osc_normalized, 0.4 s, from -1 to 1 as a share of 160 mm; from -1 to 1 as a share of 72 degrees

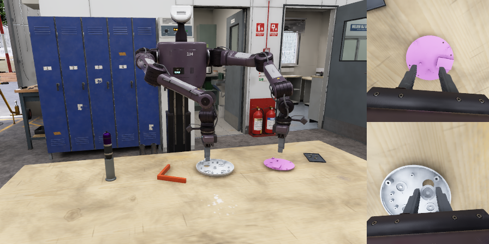R 502 37 810, 1 0 -100, -99 15 -1, 33. L 572 387 851, 0 0 -100, 77 -64 0, 46. Base. Camera 1615 -292 1273, -95 18 -24, 19 98 -2

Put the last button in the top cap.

[0.002, 0.000, -0.014, 0.000, 0.000, 0.000, 0.48, 0.000, 0.000, 0.000, 0.000, 0.000, 0.000, 0.17, 0.000, 0.000, 0.000]
